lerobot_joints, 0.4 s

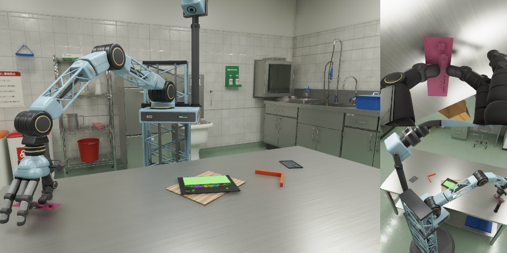R joints 19 65 3 61 -3 49 -9, 909 -259 35, 8 -1 -100, 99 -12 8, 10, tips 0 -19 158, 30 95 176, 0 14 160, -30 94 176. Torso joints 504. Base. Camera 1651 323 444, -98 -9 -17, -9 100 0
{"j1.pos": 18.7, "j2.pos": 65.4, "j3.pos": 3.1, "j4.pos": 61.5, "j5.pos": -2.7, "j6.pos": 49.0, "j7.pos": -9.2, "grip.pos": 6, "thumb_x.pos": 0.0, "thumb_y.pos": -18.6, "thumb_z.pos": 158.2, "index_x.pos": 30.3, "index_y.pos": 95.1, "index_z.pos": 176.3, "middle_x.pos": 0.0, "middle_y.pos": 14.5, "middle_z.pos": 160.5, "ring_x.pos": -30.3, "ring_y.pos": 94.4, "ring_z.pos": 176.5, "t1.pos": 504.0, "forward.pos": 0.0, "left.pos": 0.0, "turn_left.pos": 0.0}

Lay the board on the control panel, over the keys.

{"j1.pos": 16.6, "j2.pos": 62.9, "j3.pos": 2.8, "j4.pos": 66.0, "j5.pos": -3.0, "j6.pos": 46.8, "j7.pos": -7.8, "grip.pos": 0, "thumb_x.pos": 0.0, "thumb_y.pos": -12.6, "thumb_z.pos": 155.0, "index_x.pos": 30.3, "index_y.pos": 94.7, "index_z.pos": 176.5, "middle_x.pos": 0.0, "middle_y.pos": 5.0, "middle_z.pos": 155.3, "ring_x.pos": -30.3, "ring_y.pos": 94.2, "ring_z.pos": 176.4, "t1.pos": 504.1, "forward.pos": 0.0, "left.pos": 0.0, "turn_left.pos": 0.0}
